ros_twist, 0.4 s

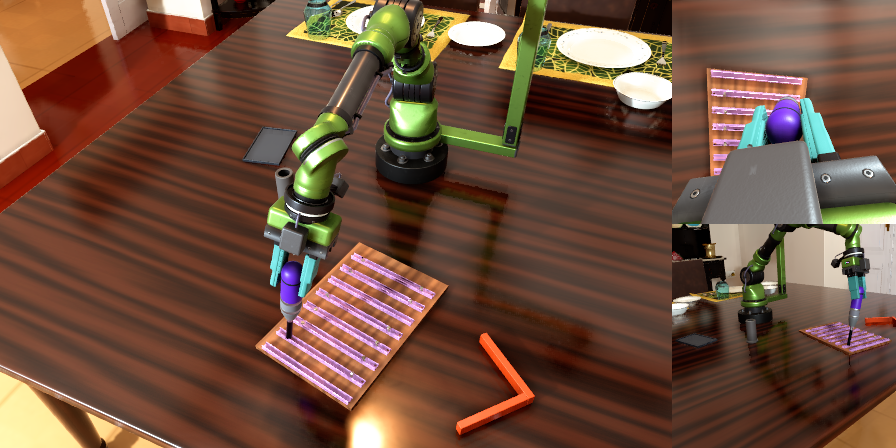R 585 1 186, 28 -15 -95, 5 -98 17, 35. Camera 1064 321 819, -66 -33 -68, -41 91 -4

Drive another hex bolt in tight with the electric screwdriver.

twist: {linear: {x: 0.005, y: 0.013, z: -0.003}, angular: {x: -0.08, y: 0.03, z: 0.00}}
gripper: {position: 0.000}
